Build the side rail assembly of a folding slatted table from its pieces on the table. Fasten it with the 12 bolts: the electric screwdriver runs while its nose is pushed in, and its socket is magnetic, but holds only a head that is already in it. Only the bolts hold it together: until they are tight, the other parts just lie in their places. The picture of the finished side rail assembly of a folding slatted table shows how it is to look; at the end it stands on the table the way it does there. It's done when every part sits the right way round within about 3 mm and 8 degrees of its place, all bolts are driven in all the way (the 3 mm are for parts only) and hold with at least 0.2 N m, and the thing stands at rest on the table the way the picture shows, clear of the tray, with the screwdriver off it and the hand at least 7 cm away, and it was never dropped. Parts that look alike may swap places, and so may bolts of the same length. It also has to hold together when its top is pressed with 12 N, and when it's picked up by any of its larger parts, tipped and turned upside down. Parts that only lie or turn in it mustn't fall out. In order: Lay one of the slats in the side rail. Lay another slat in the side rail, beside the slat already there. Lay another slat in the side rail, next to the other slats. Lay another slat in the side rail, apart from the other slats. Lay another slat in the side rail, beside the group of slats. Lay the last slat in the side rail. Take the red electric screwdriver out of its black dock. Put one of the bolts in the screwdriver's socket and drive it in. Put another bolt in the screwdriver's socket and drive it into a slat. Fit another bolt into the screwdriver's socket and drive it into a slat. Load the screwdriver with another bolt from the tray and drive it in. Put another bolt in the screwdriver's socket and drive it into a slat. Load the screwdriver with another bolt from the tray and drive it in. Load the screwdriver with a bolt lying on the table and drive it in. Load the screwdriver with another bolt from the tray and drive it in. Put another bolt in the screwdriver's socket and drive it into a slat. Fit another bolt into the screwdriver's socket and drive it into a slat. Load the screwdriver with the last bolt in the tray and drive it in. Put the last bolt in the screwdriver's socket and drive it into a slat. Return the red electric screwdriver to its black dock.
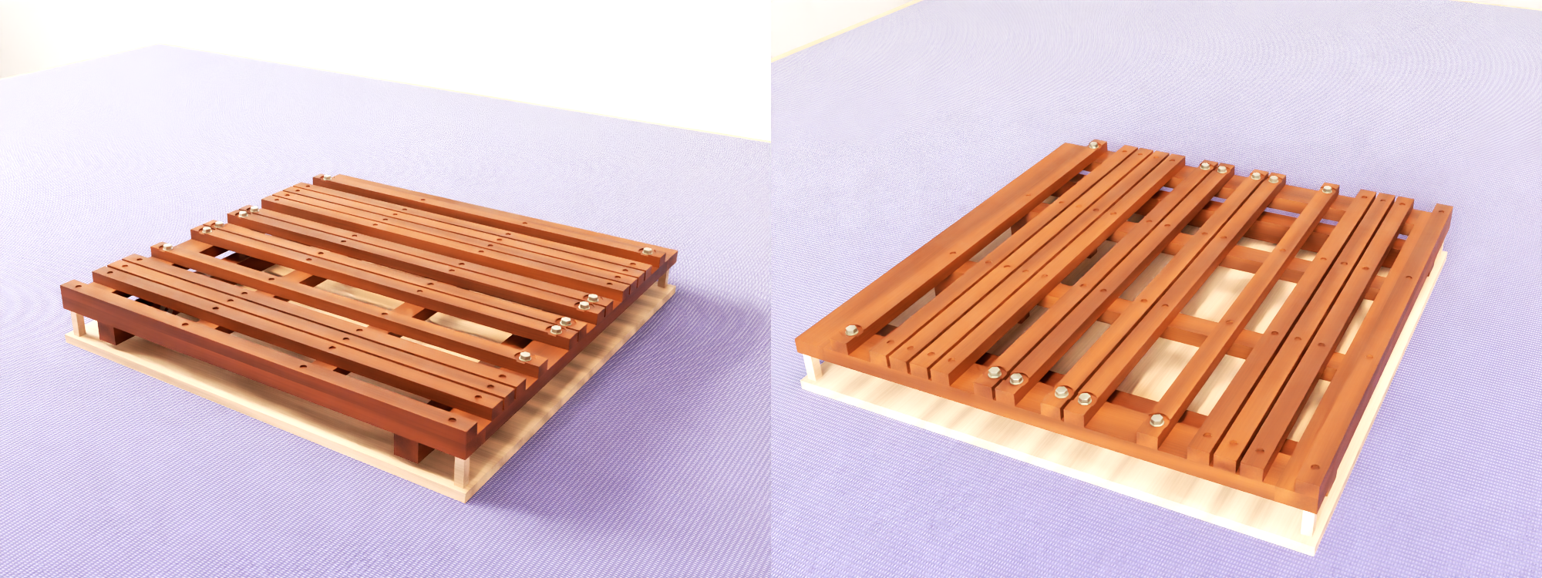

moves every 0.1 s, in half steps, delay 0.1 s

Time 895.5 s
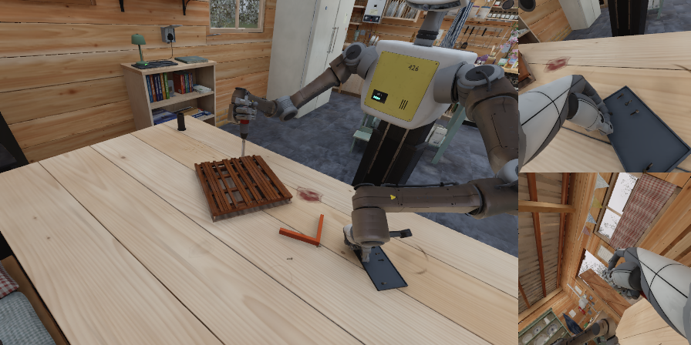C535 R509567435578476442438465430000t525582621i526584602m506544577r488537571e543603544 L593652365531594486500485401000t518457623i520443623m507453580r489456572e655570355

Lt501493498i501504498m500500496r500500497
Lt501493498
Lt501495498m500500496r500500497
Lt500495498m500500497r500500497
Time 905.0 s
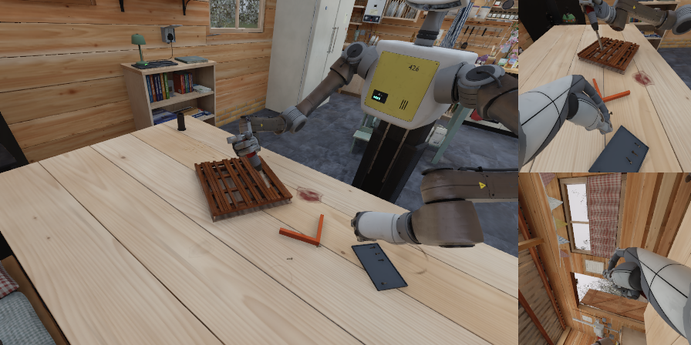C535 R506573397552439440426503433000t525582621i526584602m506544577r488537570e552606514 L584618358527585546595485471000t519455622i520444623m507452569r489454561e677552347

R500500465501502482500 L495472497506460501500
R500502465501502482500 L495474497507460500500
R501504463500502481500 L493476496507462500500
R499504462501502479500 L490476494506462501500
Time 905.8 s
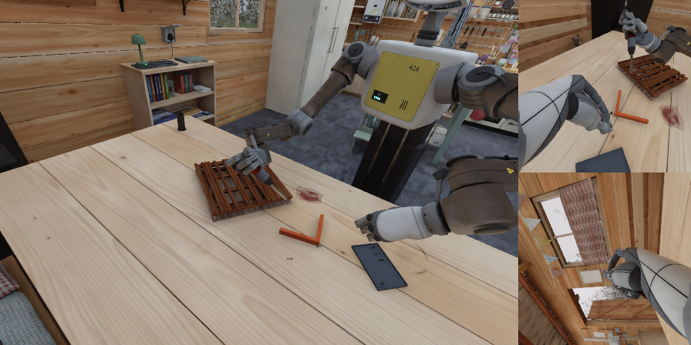C535 R505576381533428439428523434000t525582621i526584602m506544577r488537570e555604502 L579610355498580560596486522000t519455622i520444623m507452569r489454561e689544346

R505506464501502479500 L485506491505460503500
R507506465501502479500 L486512492505460503500
R511506467501502479500 L487516495505462503500
R516508470501502482500 L488518497504462505500
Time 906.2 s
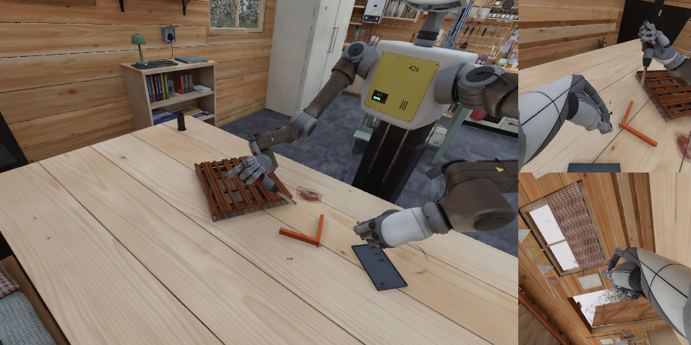C535 R505577372521424439432534435000t525582621i526584602m506544577r488537570e560602493 L574611352477577560585486551000t519455622i520444623m507452569r489454561e692542347

R522510476500502484500 L488520500504462505500
R528512480501502487500e517498482 L490522501503462507500
R531514488502502489500e510500492 L489522498503460507500
R531512495 L489522498503460507500
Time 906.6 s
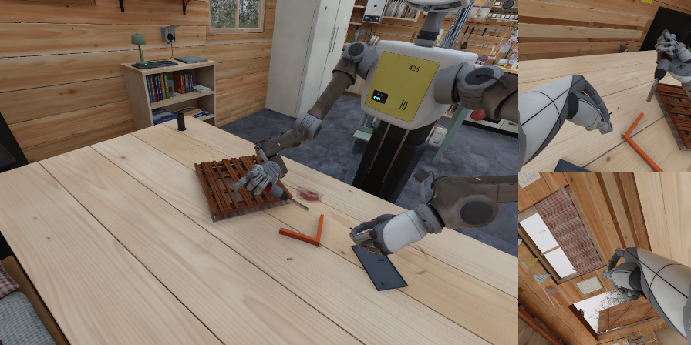C535 R510580366512422438435541436000t525582621i526584602m506544577r488537570e563602490 L570615351459574553568487572000t519455622i520444623m507452569r489454561e696554349

R528510500e507506500 L486524496503460507500
R525506501 L482524494503462507500
R519506504 L481518493501468505500
R514502504499498497500e499496497 L482506494500478504500
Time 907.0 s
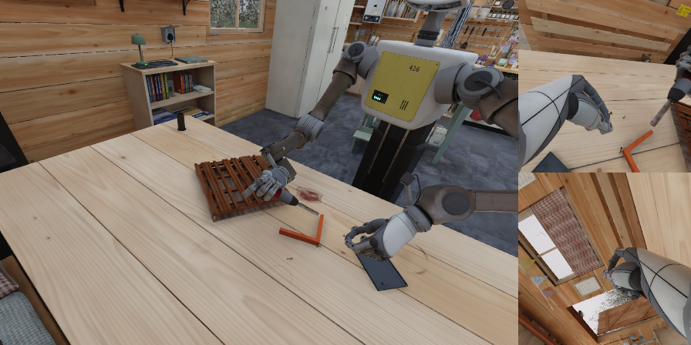C535 R515583366511422438435542436000t525582621i526584602m506544577r488537570e566605491 L566619349443571542547487587000t519455622i520444623m507452569r489454561e696572354

R510500503 L487500495499486502500
R505498503500500500500e493492496 L489498496499492502500
L492498498
R503496502 L496498500498498499500
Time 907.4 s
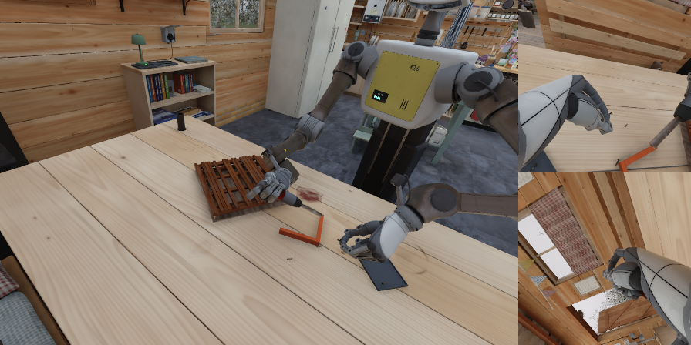C535 R517584366510422438436542436000t525582621i526584602m506544577r488537570e565605491 L563620347438570536539487591000t519455622i520444623m507452569r489454561e694576355

L497498501
Re493492496
L498496503
hold
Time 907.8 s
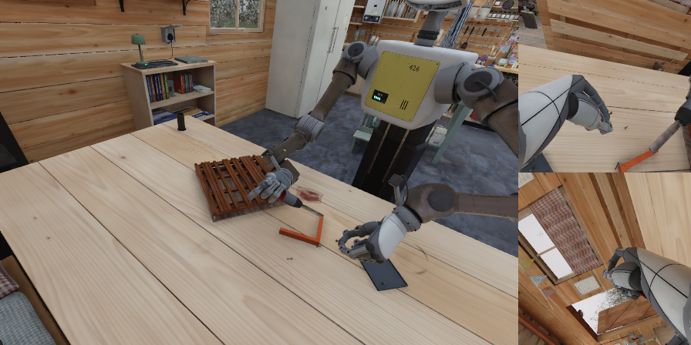C535 R517584366511422438436542436000t525582621i526584602m506544577r488537570e565604492 L563620347438570536539487591000t519455622i520444623m507452569r489454561e693576355

hold
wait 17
L501498505
L501500514
L502500524501500503500
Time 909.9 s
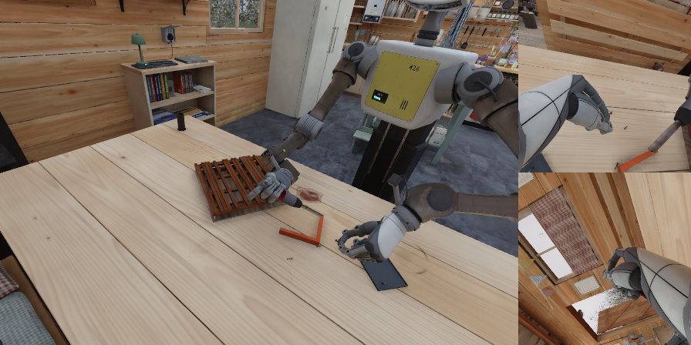C535 R517584366511422438436542436000t525582621i526584602m506544577r488537570e565604492 L562620347438570536539488591000t519455622i520444623m507452569r489454561e693576355

L502502536
L501504540
L498504546
L499504548
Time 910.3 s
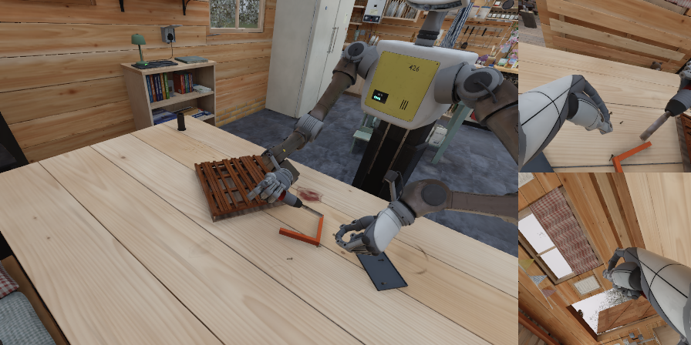C535 R517584366511422438436542436000t525582621i526584602m506544577r488537570e565604492 L562621354438569536539488591000t519455622i520444623m507452569r489454561e693581357

L498504550
L496502549502500501500
L496502546
L497502540
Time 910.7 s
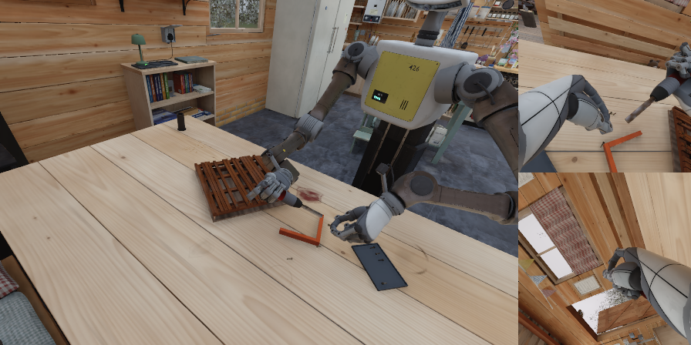C535 R517584366511422438436542436000t525582621i526584602m506544577r488537570e565604492 L561622364437569536539487591000t519455622i520444623m507452569r489454561e691587360

L498500534499500502500e490512506
L499498525
hold
hold
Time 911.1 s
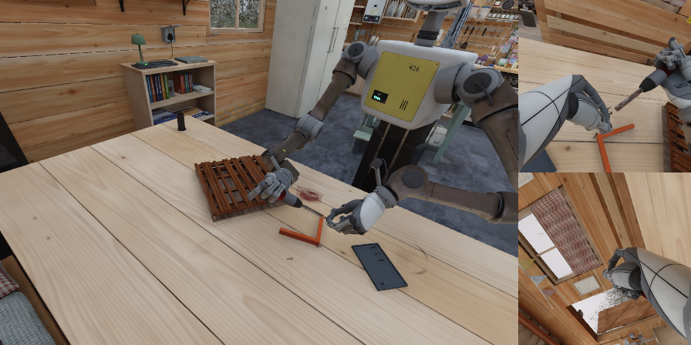C535 R517584366511422438436542436000t525582621i526584602m506544577r488537570e564604492 L561622370437569536539488591000t519455622i520444623m507452569r489454561e690588361

L501498503
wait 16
Lt502494498
L498496503t502492497i501507496m500500499r500499499
L495494501
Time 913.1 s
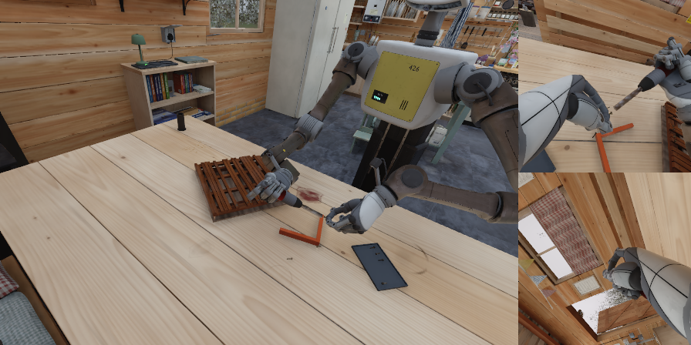C535 R517584366511422438436542436000t525582621i526584602m506544577r488537570e564604492 L561622370437569536539488591000t519455622i520444623m507452569r489454561e690588361

L493494503i502508496
L493494503
hold
L496494502t502492497i500509495
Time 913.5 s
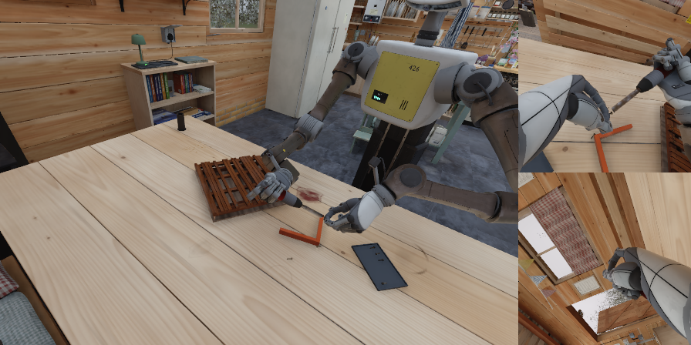C535 R517584366511422438436542436000t525582621i526584602m506544577r488537570e564604492 L559622370437569536539488591000t519455623i521444623m507452568r489453560e689589361

hold
L499494502t502491496i501508495
L499496502
L497496501
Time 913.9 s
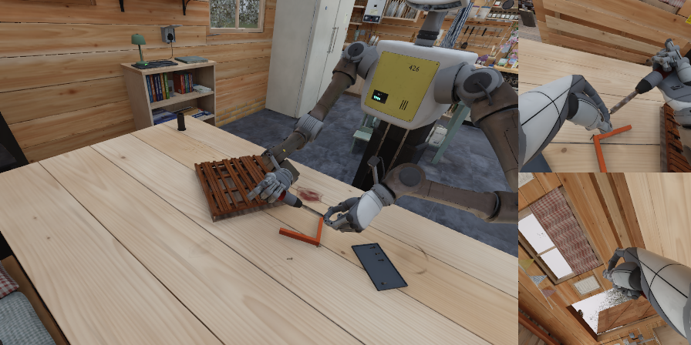C535 R517584366511422438436542436000t525582621i526584602m506544577r488537570e564604492 L559621370437569536539488591000t519455623i520444623m507452568r489453560e688588361

L497498501
hold
L500498500503498499500
L502496501504494498500
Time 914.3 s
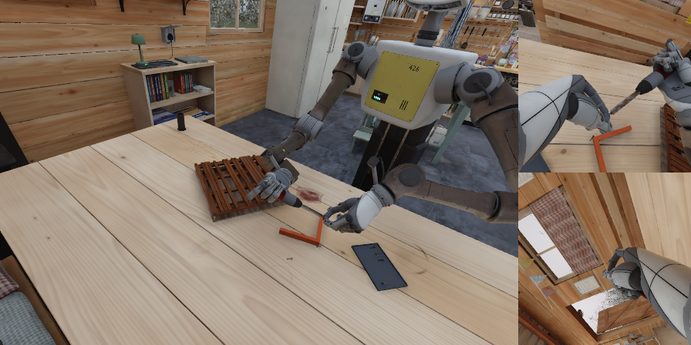C535 R517584366511422438436542436000t525582621i526584602m506544577r488537570e564604492 L558621369437569536539488591000t519455623i520444623m507452568r489453560e688588361

L501496503505488496500
L500496504506484494500
L500496507509482493500
L500496507509482493500
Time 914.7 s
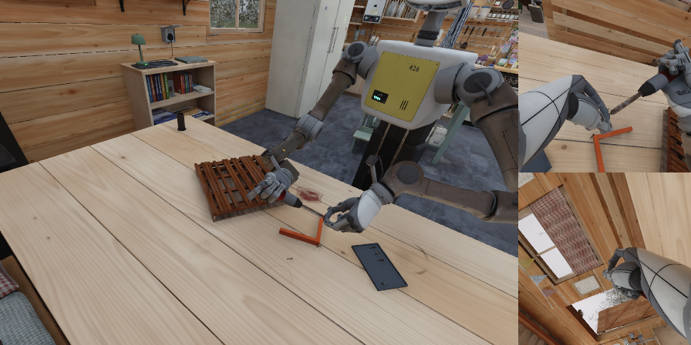C535 R517584366511422438436542436000t525582621i526584602m506544577r488537570e564604492 L558621369436569533530482594000t519455623i520444623m507452568r489453560e685590362

L500496507509482493500
L500496507509484493500
L499496506513490494500
L498496503516496496500
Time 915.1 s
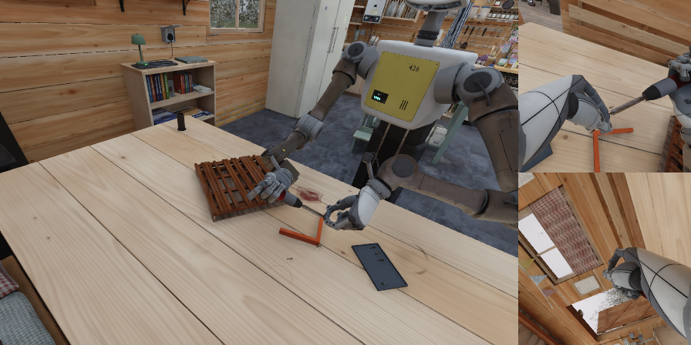C535 R517584366511422438436542436000t525582621i526584602m506544577r488537570e564604492 L559621370435570531517474595000t519455623i520444623m507452568r489453560e682591362

L499498502518504497500
L500498500517508499500
L500498500517508499500e502476485
L500498500517508499500
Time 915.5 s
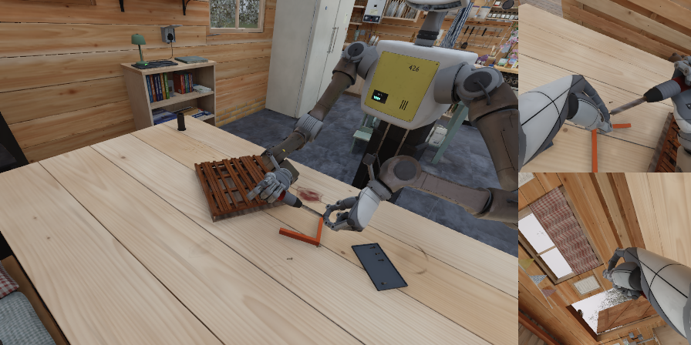C535 R517584366511422438436542436000t525582621i526584602m506544577r488537570e564604492 L558621371437566541519462590000t519455623i520444623m507452568r489453560e683588360

Rm500501496 L500496500515510498500
L500496500514510499500
L500498500516508500500
Ri499494498 L501500498517508499500
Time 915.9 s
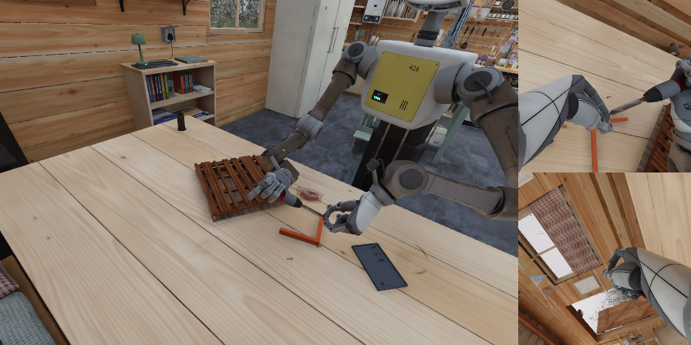C535 R517584366511422438436542436000t525582621i526584602m506544577r488537570e564604492 L558621371441561553525451584000t519455623i520444623m507452568r489453560e684584358

L501500498517510499500
L500500500517510499500
L502500501515508498500
L500498500514508499500
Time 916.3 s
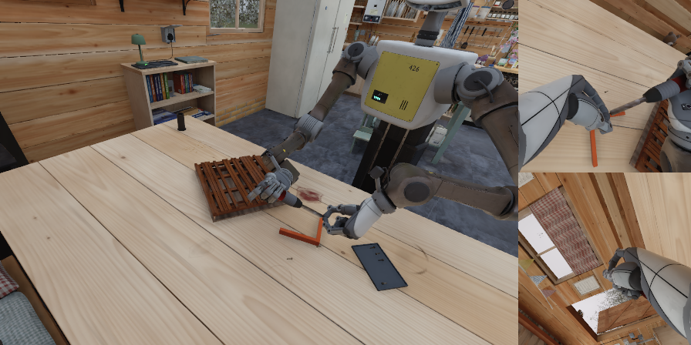C535 R517584366511422438436542436000t525582621i525584601m506544576r488537570e565604492 L558621371445553564530440575000t519455623i520444623m507452568r489453560e684581356

L500498500516508500500
L500498500517508499500
L500500500515510498500
L500500500515510498500
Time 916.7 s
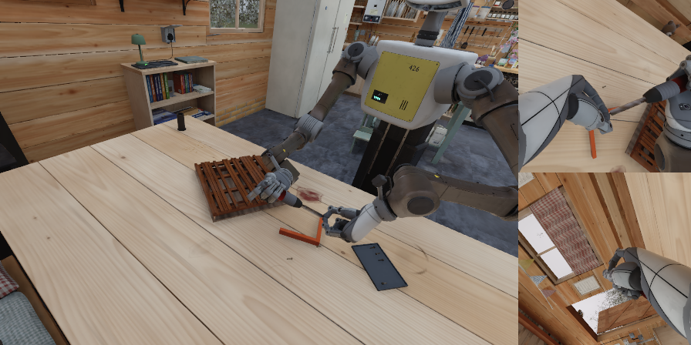C535 R517584366511422438436542436000t525582621i525584601m506544576r488537570e565604492 L558621371449545573533432565000t519455623i520444623m507452568r489453560e682578355

L500500500517508499500
L502498501517508499500e483492497
L502498501514508499500
L500498500514508499500
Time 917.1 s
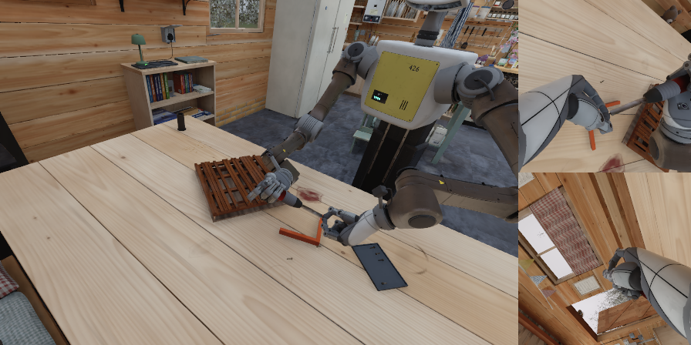C535 R517584366510422438436542436000t525582621i525584601m506544576r488537570e565604492 L558621371454537581536425555000t519455623i520444623m507452568r489453560e681577354

L499502502517510499500
L499500502517510499500
L500500500515508498500
L502498501514508499500
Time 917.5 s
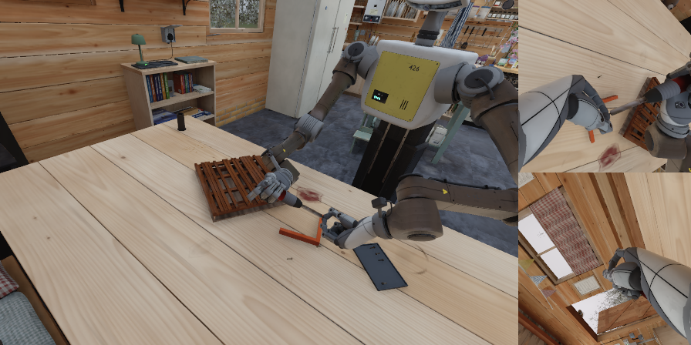C535 R517584366510422438436542436000t525582621i525584601m506544576r488537570e565604492 L558621371460526588539418542000t519455623i520444623m507452568r489453560e676578355

L501500503516508500500
L499500502517508499500
L499500502517510499500
L499500502516510500500
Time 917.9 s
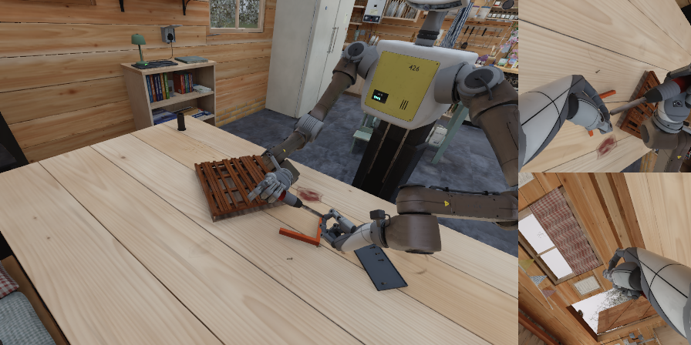C535 R517584366510422438436542436000t525582621i525584601m506544576r488537570e565604492 L558621371466514593541413529000t519455623i520444623m507452568r489453560e672580356

L501500503516508500500t502492496i501507496
L501498503514508499500t502494497i501505497
L501498503510506499500m500500501r500501501
Lt502493497i501506497
